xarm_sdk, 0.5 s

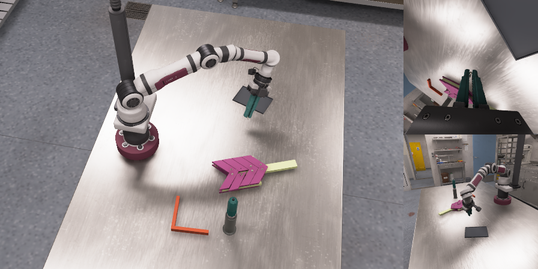R 413 183 62, -22 -48 -85, 85 34 -41, 6. Camera 445 -1022 1514, -11 59 -80, 98 19 1
arm.set_servo_cartesian([413.2, 182.7, 62.4, -154.5, 19.2, 120.8])
arm.set_gripper_position(66)

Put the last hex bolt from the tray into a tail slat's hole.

arm.set_servo_cartesian([417.5, 123.3, 68.7, -140.5, 7.3, 150.4])
arm.set_gripper_position(2)
